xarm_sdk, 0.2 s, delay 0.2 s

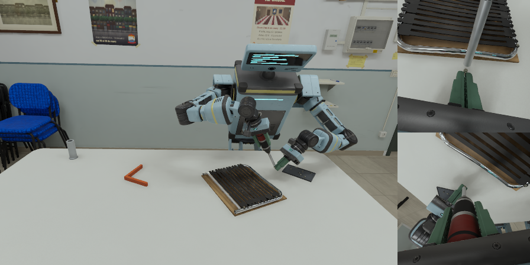R 453 -82 209, -13 49 -86, -41 -82 -40, 37. L 422 13 61, 18 -70 -69, -97 -26 1, 2. Base. Camera 1411 -408 654, -92 2 -38, 1 100 2
right.set_servo_cartesian([452.7, -82.4, 208.8, -155.0, 18.0, -18.2])
right.set_gripper_position(285)
left.set_servo_cartesian([421.5, 13.2, 61.2, 179.3, -46.1, -74.6])
left.set_gripper_position(13)
base.move(0.0, 0.0, 0.0)

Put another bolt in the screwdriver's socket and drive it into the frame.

right.set_servo_cartesian([452.0, -81.7, 198.3, -154.4, 18.8, -17.6])
right.set_gripper_position(208)
left.set_servo_cartesian([421.4, 13.2, 62.3, 179.2, -46.1, -74.6])
left.set_gripper_position(0)
base.move(0.0, -0.2, 0.0)
